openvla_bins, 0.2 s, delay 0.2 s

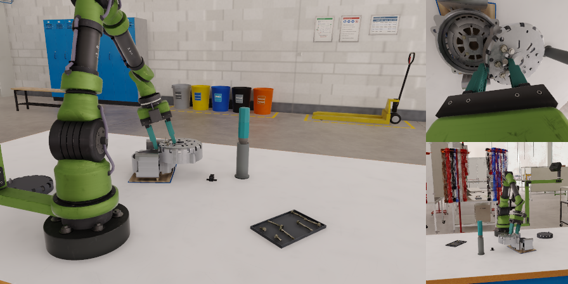R -154 -1 1030, 26 91 31, 94 -31 13, 48. Camera 383, 1 -97 -26

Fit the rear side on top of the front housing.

117 124 130 128 117 126 113
